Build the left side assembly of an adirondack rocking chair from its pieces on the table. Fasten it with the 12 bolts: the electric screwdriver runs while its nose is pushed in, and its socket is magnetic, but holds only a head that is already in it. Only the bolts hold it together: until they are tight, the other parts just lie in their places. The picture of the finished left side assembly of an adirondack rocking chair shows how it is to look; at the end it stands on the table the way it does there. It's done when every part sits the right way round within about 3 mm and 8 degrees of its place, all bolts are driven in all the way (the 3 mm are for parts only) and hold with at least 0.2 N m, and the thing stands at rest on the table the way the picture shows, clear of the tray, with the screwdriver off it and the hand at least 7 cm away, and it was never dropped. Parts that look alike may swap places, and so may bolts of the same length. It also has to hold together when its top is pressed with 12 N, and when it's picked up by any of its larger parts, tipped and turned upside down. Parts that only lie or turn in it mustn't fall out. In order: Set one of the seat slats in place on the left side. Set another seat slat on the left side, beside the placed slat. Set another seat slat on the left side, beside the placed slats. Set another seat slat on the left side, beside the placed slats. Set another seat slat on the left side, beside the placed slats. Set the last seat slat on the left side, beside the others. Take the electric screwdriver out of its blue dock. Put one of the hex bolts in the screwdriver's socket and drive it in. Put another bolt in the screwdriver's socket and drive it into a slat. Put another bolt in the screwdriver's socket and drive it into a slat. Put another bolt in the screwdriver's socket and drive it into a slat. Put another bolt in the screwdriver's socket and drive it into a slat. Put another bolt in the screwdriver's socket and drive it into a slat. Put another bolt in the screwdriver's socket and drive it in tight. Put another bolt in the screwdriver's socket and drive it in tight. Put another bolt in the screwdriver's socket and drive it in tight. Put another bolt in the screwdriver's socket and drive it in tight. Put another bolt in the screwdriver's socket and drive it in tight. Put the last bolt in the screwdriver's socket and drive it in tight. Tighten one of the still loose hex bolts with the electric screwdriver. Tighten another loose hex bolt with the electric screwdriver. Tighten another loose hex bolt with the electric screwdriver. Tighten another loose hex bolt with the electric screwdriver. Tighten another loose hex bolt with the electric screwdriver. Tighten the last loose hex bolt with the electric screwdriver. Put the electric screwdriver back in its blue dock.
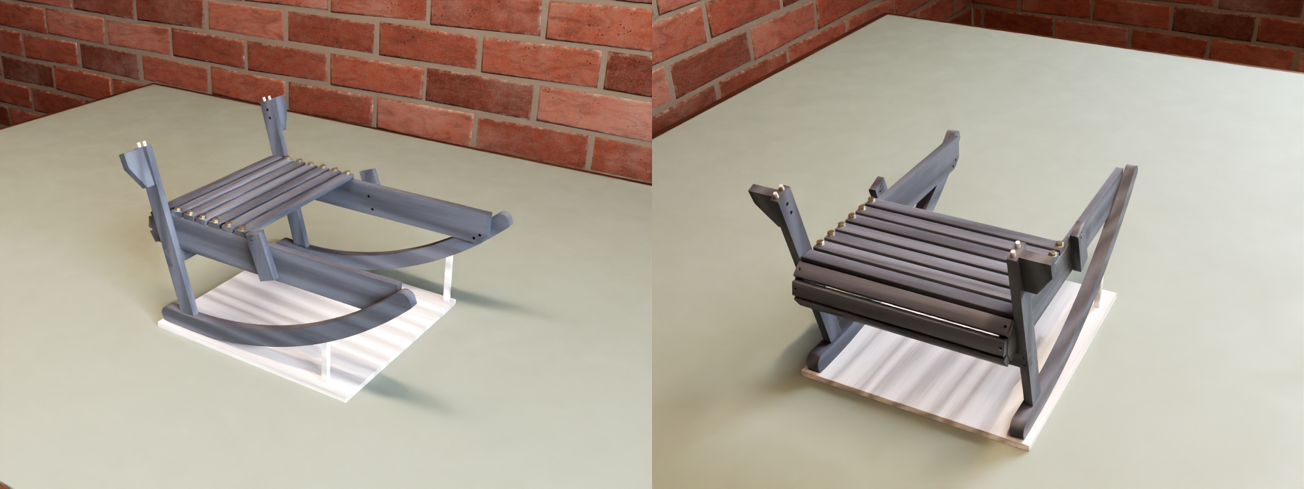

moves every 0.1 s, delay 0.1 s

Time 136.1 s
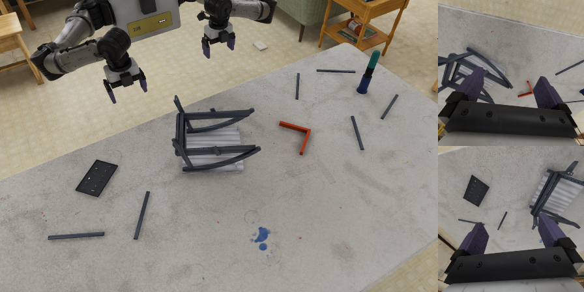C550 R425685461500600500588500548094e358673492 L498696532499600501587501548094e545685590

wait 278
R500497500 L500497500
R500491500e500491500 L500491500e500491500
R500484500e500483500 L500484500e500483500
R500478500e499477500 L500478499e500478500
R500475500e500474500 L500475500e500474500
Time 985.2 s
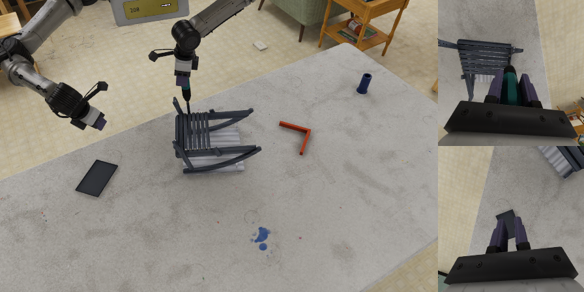C550 R399705447521592534586500448016e330665487 L466694486482598502502499600030e539617525

hold
hold
hold
hold
hold
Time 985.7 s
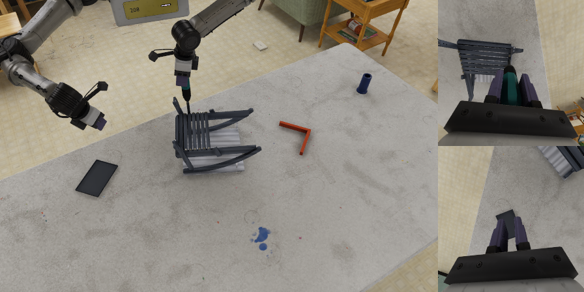C550 R399704447521592534586500448016e330665487 L466694486482598502502499600030e539617525

hold
L500502500
L501504500
L500505500
L500506500
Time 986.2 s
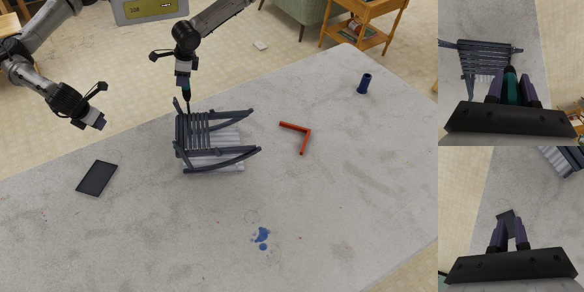C550 R399704447521592534586500448016e330665487 L466694486482598502502499600030e539617525

hold
hold
hold
L500503500
hold
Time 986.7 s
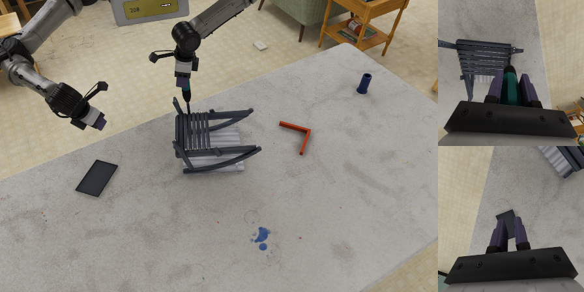C550 R399705447521592534586500448016e330665487 L466695486482598502502498600030e539618525

hold
L500503500
hold
L500504499
hold
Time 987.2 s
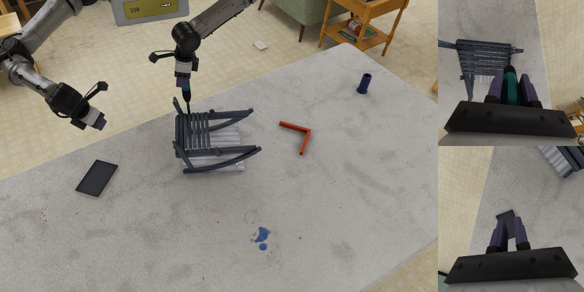C550 R399705447521592534586500448016e330665487 L466695486482598502502498600030e539618525

hold
L500503500
hold
L500504500
hold
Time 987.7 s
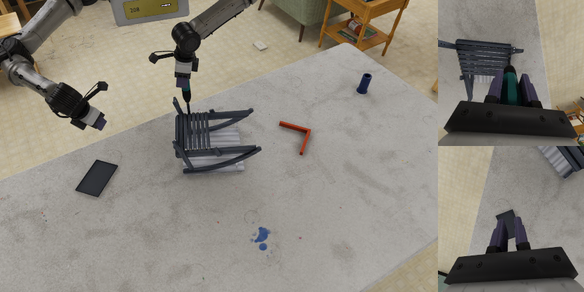C550 R399705447521592534586500448016e330665487 L466695486482598502502498600030e539618524

hold
hold
L500503500
L500501500
L500498500
L500498500
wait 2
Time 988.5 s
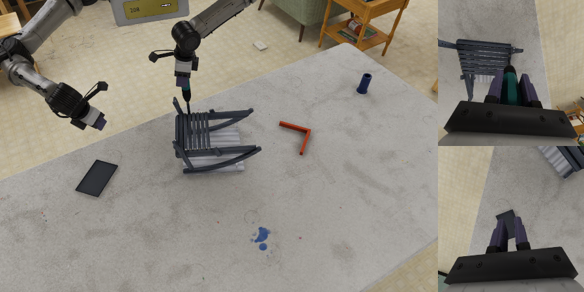C550 R399705447521592534586500448016e330665487 L466694486482598502502499600030e539617525

hold
hold
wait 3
L501501500
L502500500
L503501500500500502500
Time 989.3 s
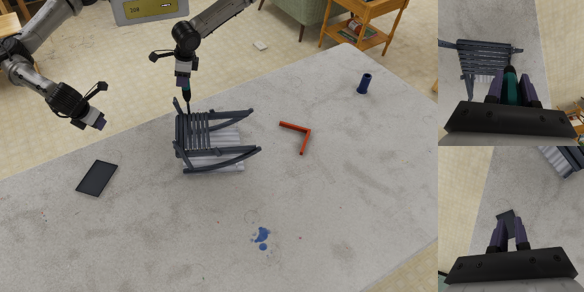C550 R399704447521592534586500448016e330665487 L466694486481598502502499600030e539618525

L505501500499500504500
L508500501499500506500
L510500501499500507500
L511501501499500508500
L512501501499500509500
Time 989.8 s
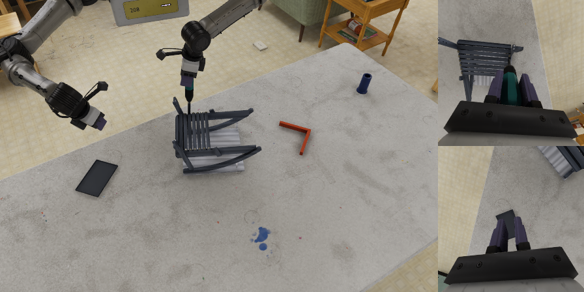C550 R399704447521592534586500448016e330665487 L471694487470595501502500600030e548622530

L513502501499500509500
L513502501499500509500
L512503501500500509500
L513503501500500509500
L513503501499500509500e516514516
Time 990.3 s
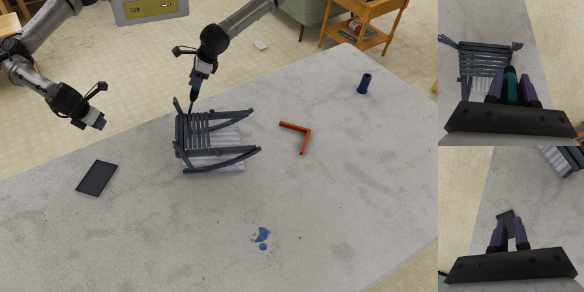C550 R399704447521592534586500448016e330665487 L478695487453588500502501600030e559631539

L513504501499500509500
L512504500500500509500
L511504500500500508500
L510503500499500507500
L509503500499500506500
